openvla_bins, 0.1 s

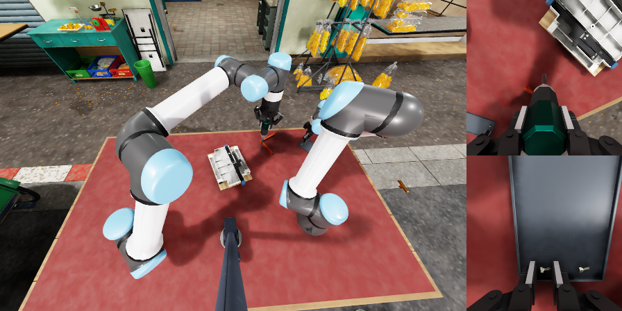R 504 -114 1072, 0 55 83, -74 56 -37, 17. L 157 -151 746, 1 58 82, -90 -36 26, 33. Camera 852, 0 -56 -83

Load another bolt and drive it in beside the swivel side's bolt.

128 128 128 128 128 128 49 128 128 128 128 128 128 1
